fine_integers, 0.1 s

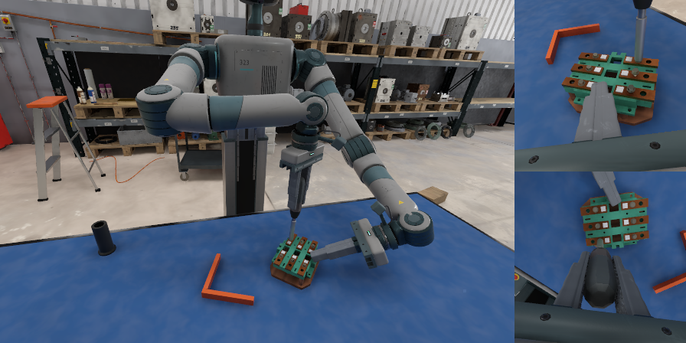R 566 7 190, 0 -1 -100, 51 -86 1, 31. L 653 44 62, -30 -82 -48, -94 35 -1, 0. Base. Camera 1069 -254 551, -86 24 -44, 25 97 4
56605,706,19021,30224,8339,18,3085,65263,4379,6170,12244,-17849,7387,0,0,0,0

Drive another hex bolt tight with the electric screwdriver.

57297,1482,20369,30261,8351,-22,2095,65070,4397,5627,12351,-17928,7257,0,-4,4,-2
